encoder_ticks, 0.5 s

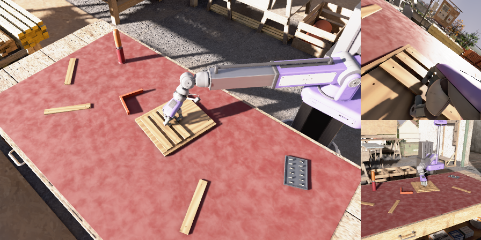R joints 43 89 270 26 -63 -40, 708 -501 9, 0 7 -100, 99 -15 -1, 16, tips 17 23 105, 17 72 105, 7 36 86, -9 31 78, -18 32 70. Torso joints 480. Base. Camera 1327 104 1092, -47 -43 -77, -67 74 0
2540,3064,270,2343,1336,1594,16,17,23,105,17,72,105,7,36,86,-9,31,78,-18,32,70,480,0,0,2048

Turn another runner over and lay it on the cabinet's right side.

2541,3080,272,2340,1321,1602,16,17,23,105,17,72,105,7,36,86,-9,31,77,-18,33,71,480,0,0,2048
